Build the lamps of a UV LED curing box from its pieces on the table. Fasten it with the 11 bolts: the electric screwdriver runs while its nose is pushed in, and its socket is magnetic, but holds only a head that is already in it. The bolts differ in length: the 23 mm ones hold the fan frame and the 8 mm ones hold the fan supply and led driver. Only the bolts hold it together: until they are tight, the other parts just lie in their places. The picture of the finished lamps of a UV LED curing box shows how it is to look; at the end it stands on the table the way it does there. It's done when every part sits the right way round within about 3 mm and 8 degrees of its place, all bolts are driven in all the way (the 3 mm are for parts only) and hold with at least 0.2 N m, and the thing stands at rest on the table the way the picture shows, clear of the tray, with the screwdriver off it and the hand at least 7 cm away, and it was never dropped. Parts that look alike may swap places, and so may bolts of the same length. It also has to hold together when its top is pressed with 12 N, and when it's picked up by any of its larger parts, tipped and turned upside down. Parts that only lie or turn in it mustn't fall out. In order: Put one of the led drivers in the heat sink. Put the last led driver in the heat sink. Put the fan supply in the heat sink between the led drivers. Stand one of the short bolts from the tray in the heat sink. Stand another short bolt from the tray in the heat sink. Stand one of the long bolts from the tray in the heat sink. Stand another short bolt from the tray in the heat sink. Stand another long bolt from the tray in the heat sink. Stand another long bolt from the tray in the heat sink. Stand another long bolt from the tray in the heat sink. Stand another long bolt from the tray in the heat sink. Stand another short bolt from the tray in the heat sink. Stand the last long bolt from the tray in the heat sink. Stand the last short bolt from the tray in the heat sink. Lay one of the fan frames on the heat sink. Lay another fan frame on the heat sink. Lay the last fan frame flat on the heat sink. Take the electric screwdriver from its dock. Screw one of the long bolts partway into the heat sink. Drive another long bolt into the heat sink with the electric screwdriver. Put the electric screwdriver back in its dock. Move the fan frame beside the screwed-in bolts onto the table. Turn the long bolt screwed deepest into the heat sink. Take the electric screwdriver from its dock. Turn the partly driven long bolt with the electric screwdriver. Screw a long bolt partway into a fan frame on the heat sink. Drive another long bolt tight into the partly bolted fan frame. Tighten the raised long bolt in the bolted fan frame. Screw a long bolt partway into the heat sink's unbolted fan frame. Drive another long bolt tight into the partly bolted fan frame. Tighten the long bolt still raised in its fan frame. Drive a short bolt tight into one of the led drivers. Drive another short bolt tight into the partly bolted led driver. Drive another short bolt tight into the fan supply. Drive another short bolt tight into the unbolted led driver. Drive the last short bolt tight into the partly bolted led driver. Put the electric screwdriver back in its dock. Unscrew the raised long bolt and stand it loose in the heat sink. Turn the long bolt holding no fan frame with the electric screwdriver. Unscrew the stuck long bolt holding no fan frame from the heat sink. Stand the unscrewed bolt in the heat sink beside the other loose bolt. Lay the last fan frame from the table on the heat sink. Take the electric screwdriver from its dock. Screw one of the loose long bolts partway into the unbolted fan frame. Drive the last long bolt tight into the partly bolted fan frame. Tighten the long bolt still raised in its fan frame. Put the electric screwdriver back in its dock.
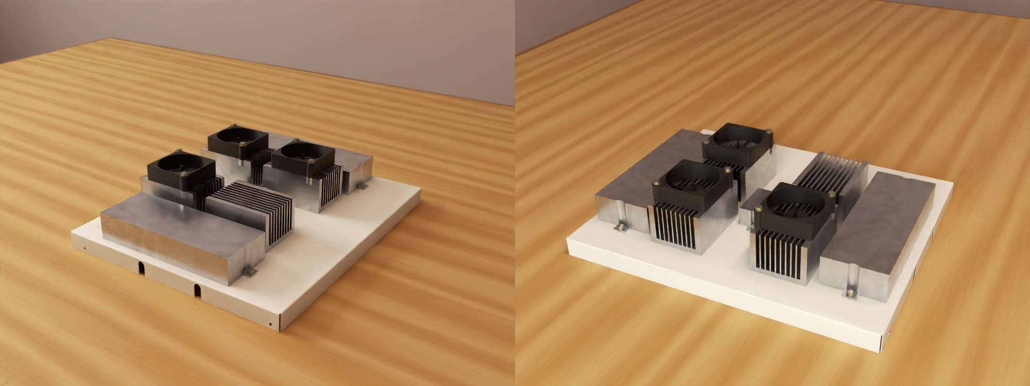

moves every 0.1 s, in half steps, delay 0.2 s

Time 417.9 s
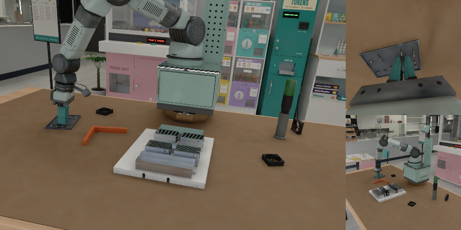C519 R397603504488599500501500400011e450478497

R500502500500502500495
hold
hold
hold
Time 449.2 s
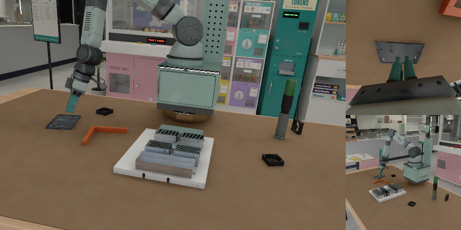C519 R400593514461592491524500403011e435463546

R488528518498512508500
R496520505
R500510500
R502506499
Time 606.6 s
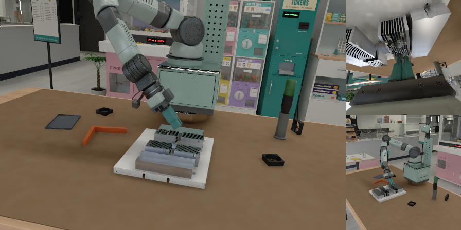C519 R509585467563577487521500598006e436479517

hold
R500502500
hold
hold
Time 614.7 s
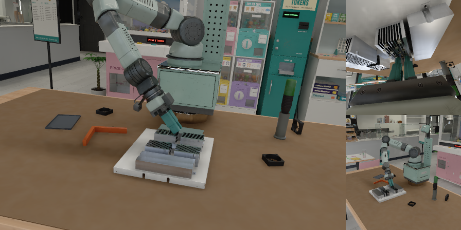C519 R509588467561577481530500595011e436481517

R526460485500494500540
R553464468500488500540
R582476456499484498540
R595488455500484500540
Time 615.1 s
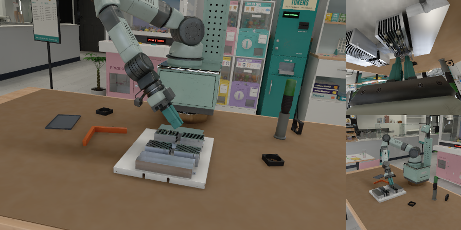C519 R513581465562577483527500596011e439476513

R606498457500484500540
R609502462500484500540
R609508469499484503540
R607510476501484509500
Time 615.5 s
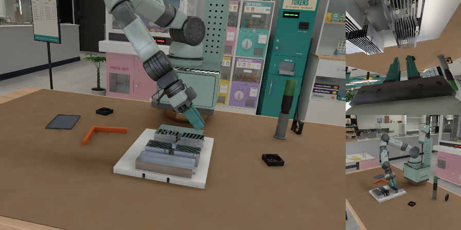C519 R532579456563577490516500599035e453476495

R608514484501484519500
R609516493502484528500
R605520498500484536500
R602522503499484544500e720448471
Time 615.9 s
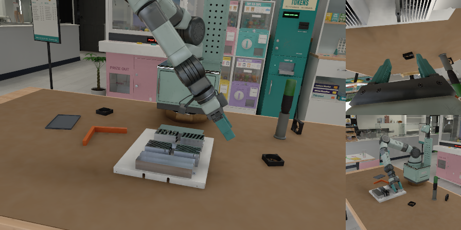C519 R555582452557582498504500600068e480471479

R597524507498486550500e721464494
R594526511496486554500
R580530511496488551500e695504527
R572536514494488548500
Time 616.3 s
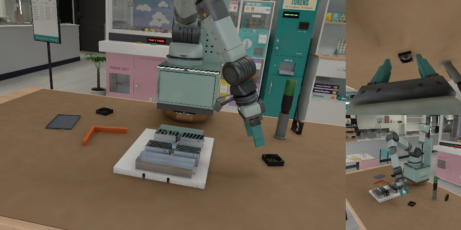C519 R575587452529596502494499600068e524463476

R542542508494494533500
R521542505
R503532501501500504500
hold
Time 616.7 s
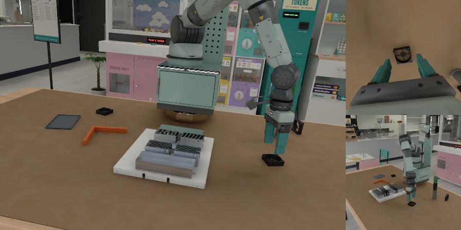C519 R587594454501600500488500599068e550469481

hold
R501500502
hold
hold
hold
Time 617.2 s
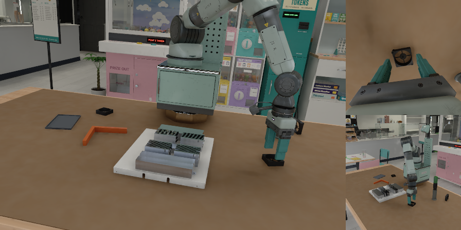C519 R588597455500600500488500599068e550471480

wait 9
R500512500
R499528498499498498500
R499536498
R500534500
R502522499
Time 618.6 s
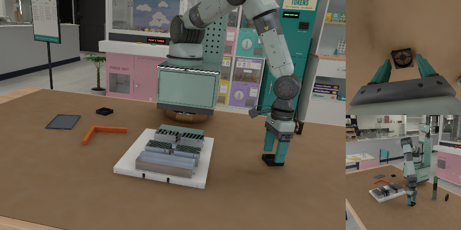C519 R587602454501600500487500599068e551474479

hold
hold
R500500500500500500460
R498500501500500500460
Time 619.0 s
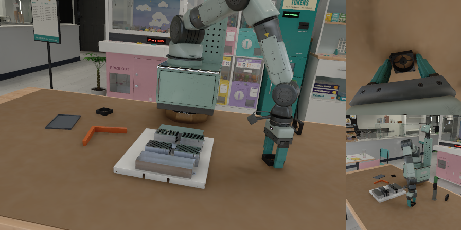C519 R588604454501600500487500599068e552476478

R500500500500500500460
R500500500500500500490
R500500500500500500490
R500500500500500500490
hold
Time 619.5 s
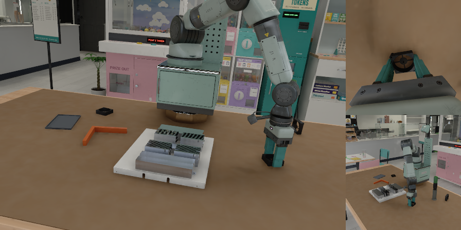C519 R588605454501600500487500599052e552476478

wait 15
R500496500
R500480500500502500500
R495464496500506500500
R473452485500524500500
R445446472500544500500
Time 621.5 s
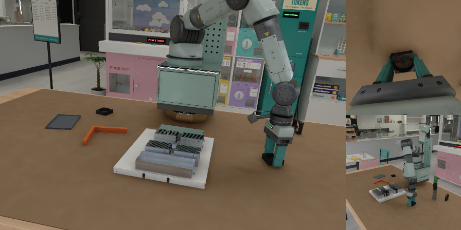C519 R588602454501600500488500599052e551473479

R422450464501562502500
R410458460503572501500
R401466461500578500500
R395470463500580500500
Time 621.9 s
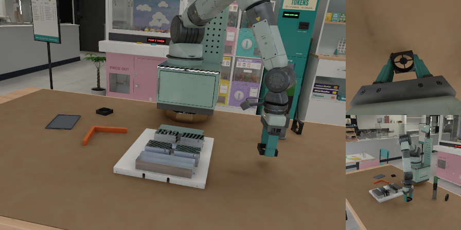C519 R576592448500600500522500598052e542464480

R398472471501578502500
R394474476501578502500
R394476480500580500500
R394478483500580500500
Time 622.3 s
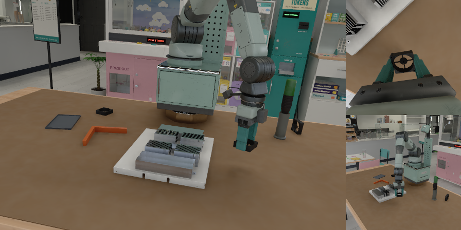C519 R554585441500600500571500570052e531458481

R393482488501580502500
R399488494501578502500
R402496499500574500500
R418506500500562500500
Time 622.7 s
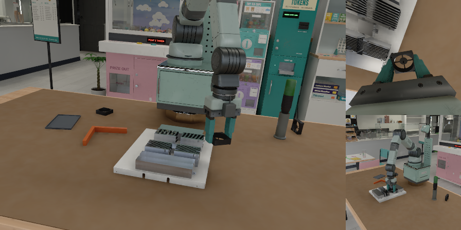C519 R532581438500600500598500520052e523454482

R445518501500542500500
R470528501500524500500
R489524502
R497514502
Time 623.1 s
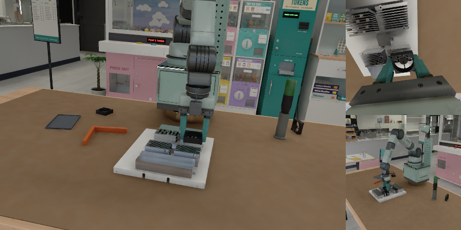C519 R518583438500600500598500481052e518456481

R500506500
R499506498
R499506498
hold
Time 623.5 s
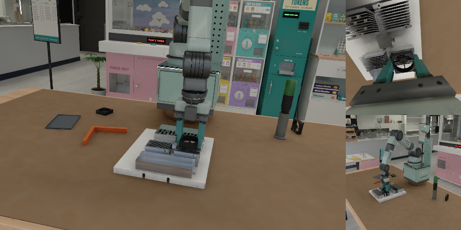C519 R517586439500600500598500479052e517457480

R498502501
hold
hold
hold
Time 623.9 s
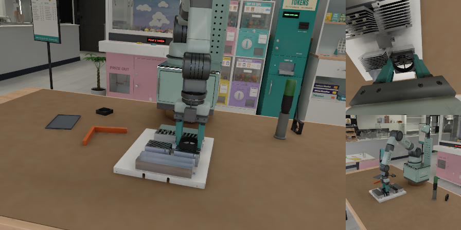C519 R516587439500600500598500479052e517457479

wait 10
R500502500
R500504500
R500508500
R500510500
R498510501
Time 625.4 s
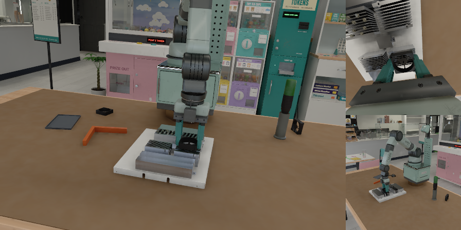C519 R516587439500600500598500479052e517458479

R498510501498500501500
R498510501
R500510500
R500500500
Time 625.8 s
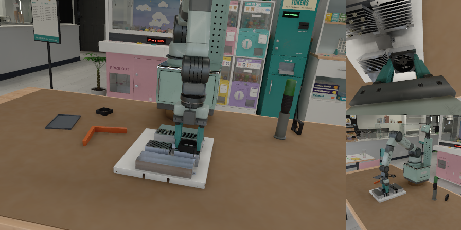C519 R516590439500600500598500479052e517459478

hold
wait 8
R500500500500500500514
R499500498500500500509
hold
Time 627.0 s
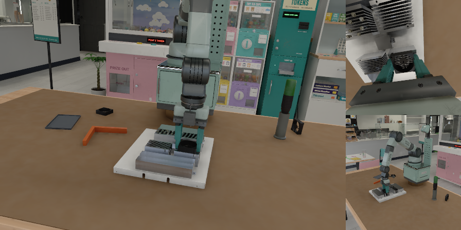C519 R516590439500600499598500479052e517459478

R500500500
hold
hold
hold
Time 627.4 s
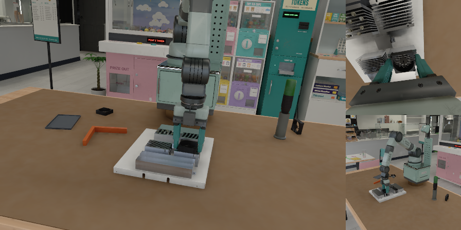C519 R516590439500600499598500479061e517459478

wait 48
R500490500
R498470501
R486454507500504500500
R467448520500510500500
R444458538502518499507
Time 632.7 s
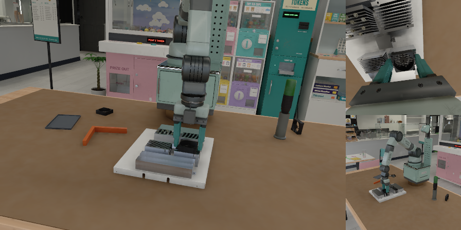C519 R516586439500600499598500479061e517455481

R424474555500524500500
R415488563500530500500
R415494568500532500500
R416498569502532499500
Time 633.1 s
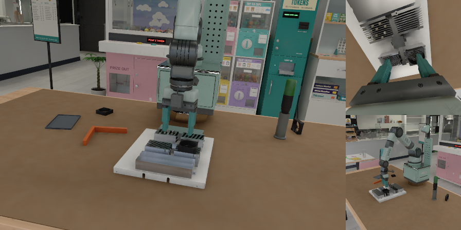C519 R503579448500600499594500466068e508448487

R417500574501534502500
R416502579501536502500
R420504581500536500500
R425506582502538499500
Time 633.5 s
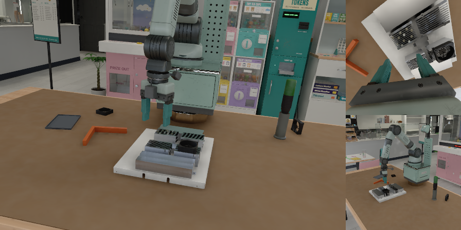C519 R486578462499600500583500444068e497444493

R429506585500540500500
R431506586500542500500
R430508589500544500500
R434510588500544500500
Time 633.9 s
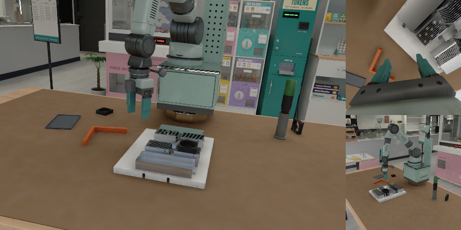C519 R470579480500600499564500423068e483443500

R437512592501544502500
R439514595503548501500
R439512592502548499500
R441514594500548500500
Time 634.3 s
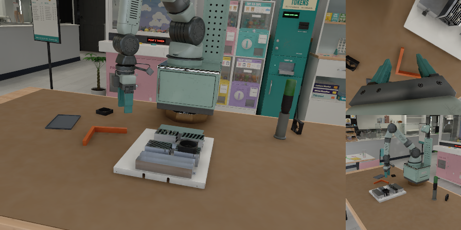C519 R457582498500600500536500407068e469443510

R441516594500548500500
R441518591500550500500
R441520591500548500500
R446524590501546502500
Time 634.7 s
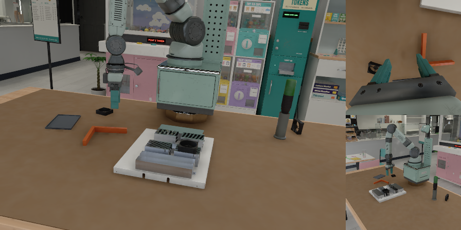C519 R444585518500600500502500400068e455446525

R448524591501546502500
R453526583500540500500
R457530575500534500500
R469536557500524500500
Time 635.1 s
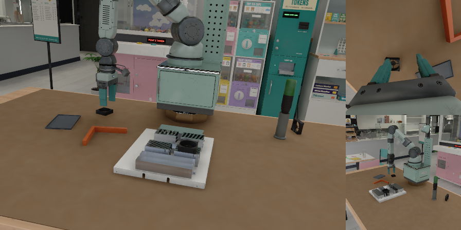C519 R433589536500600500469500405068e445451540

R486538529500512500500
R497530507
R500516500
R500504500501500502500
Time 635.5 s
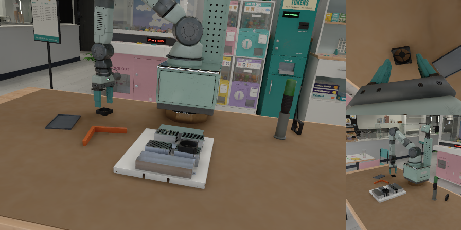C519 R428597546501600499456500410068e439458547

hold
hold
hold
hold
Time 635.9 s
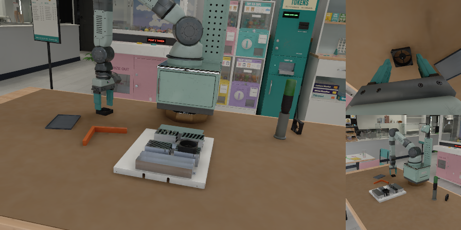C519 R428598546500600500456500410068e438458547

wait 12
R500506500
R501518502
R502528503
R502532503
R501526502
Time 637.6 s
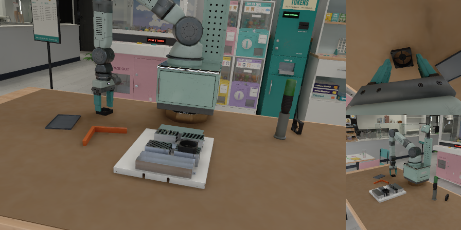C519 R428601546500600500456500410068e436461547

hold
hold
R500500500501500502460
R500500500501500502460
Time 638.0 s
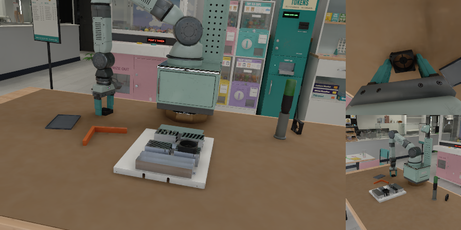C519 R428604547500600500456500410068e434464548

R502500499500500500460
hold
R500500500500500500460
R500500500500500500490
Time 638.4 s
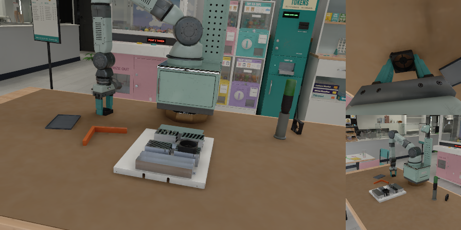C519 R429604546499600500456500410052e435464548

R500500500500500500490
R500500500500500500490
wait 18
R500486500
R503468498500498500500
R513456477500488500500
R528456449500474500500
R544460426502462499500
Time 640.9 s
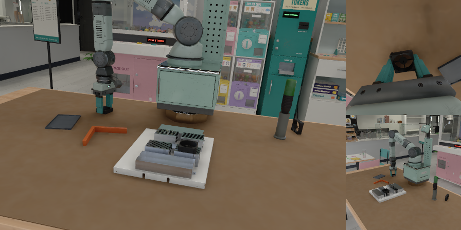C519 R429600546499600500457500410052e438459546

R555464417502452499500
R558468414499448498500
R558470412499446498500
R558474407500444500500
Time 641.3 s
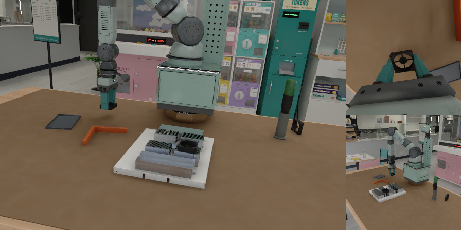C519 R438592531499600501485501401052e447451531

R558478400500442500500
R553480401499444498500
R552480402499446498500
R551480405500446500500
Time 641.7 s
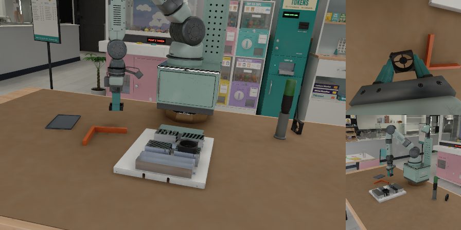C519 R450587511499600500525501403052e461447514

R553480401500446500500
R553482401500450500500
R552486402499452498500
R554490402499454498500
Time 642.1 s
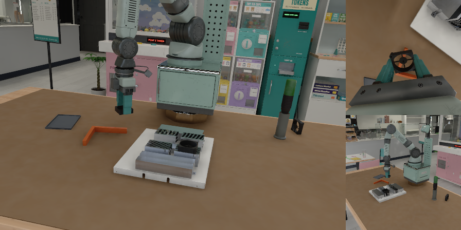C519 R461583491499600500559501419052e477444502

R556492401500456500500
R560494403500458500500
R563496404500460500500
R568500408499460498500
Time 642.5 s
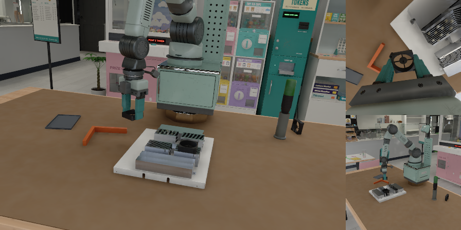C519 R472581471500600500582501443052e489446494

R570502411499464498500
R566504419500468500500
R557508427498472501500
R542518447498480501500
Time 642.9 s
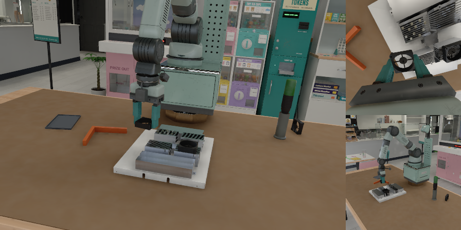C519 R486580452500600500594500467052e499450487

R526528470500488500500
R511524488
R503514498
R501508502
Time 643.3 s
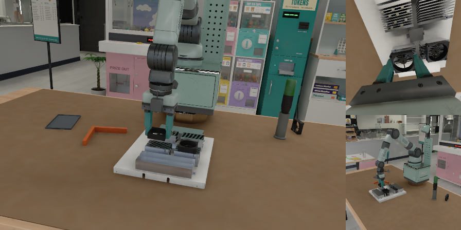C519 R494585443500600501598500479052e503455482

R499506503
R498506501
R498506501
R500504500
